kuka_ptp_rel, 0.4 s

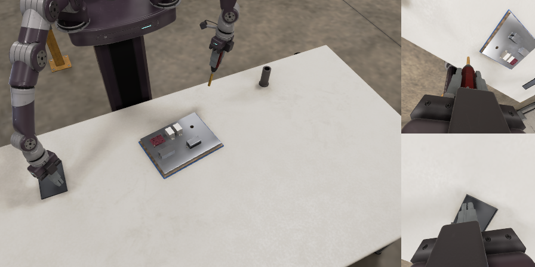R joints 36 72 37 36 27 33 -92, 495 -433 44, 21 15 -97, 55 -83 -1, 2. L joints 29 30 18 120 31 21 -29, 334 290 240, -1 -21 -98, 49 -86 18, 30. Torso joints 834. Base. Camera 1300 -241 1193, -55 27 -79, 42 91 2

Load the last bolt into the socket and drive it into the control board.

R: PTP_REL {A1 -3.53, A2 -11.80, A3 8.29, A4 13.82, A5 9.01, A6 -4.10, A7 20.80}
R: GRIP(0.0)
L: PTP_REL {A1 -11.93, A2 -3.82, A3 9.73, A4 -1.31, A5 20.51, A6 -1.18, A7 -16.30}
L: GRIP(20.3)
SET_torso({t1 5.2})
